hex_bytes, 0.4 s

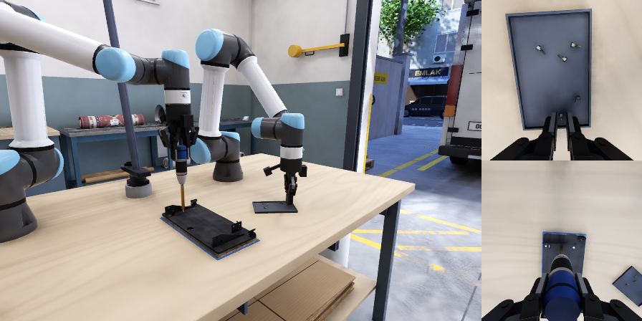R -188 162 842, 0 100 1, 72 -1 70, 35. L 175 345 932, 0 100 0, 0 0 100, 12. Camera 379, 0 22 98, 100 0 0

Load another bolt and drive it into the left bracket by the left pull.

7FB7FD808800800800B378027FD822800800800DC8
